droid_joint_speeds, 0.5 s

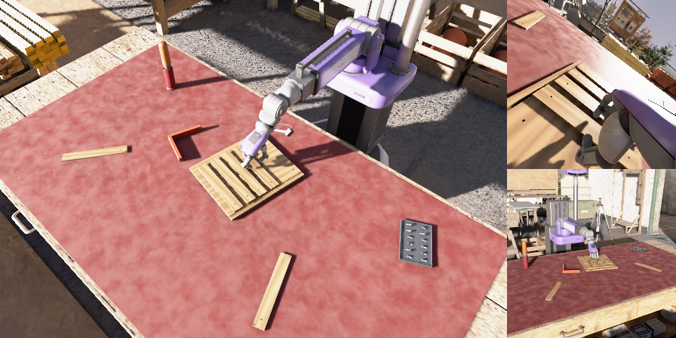R joints -1 90 51 -3 -54 13, 694 19 18, 0 7 -100, 99 -16 -1, 15, tips 18 23 105, 17 72 104, 7 33 76, -8 30 69, -17 30 60. Torso joints 480. Base. Camera 1370 607 1092, -47 -42 -77, -66 75 0

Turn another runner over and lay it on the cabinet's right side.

[0.00, 0.06, 0.000, 0.00, -0.06, -0.01, 0.83, -0.002, 0.001, -0.002, -0.001, 0.000, 0.002, 0.000, 0.004, 0.012, -0.001, 0.001, 0.011, 0.000, 0.003, 0.012, 0.000, 0.000, 0.000, 0.000]
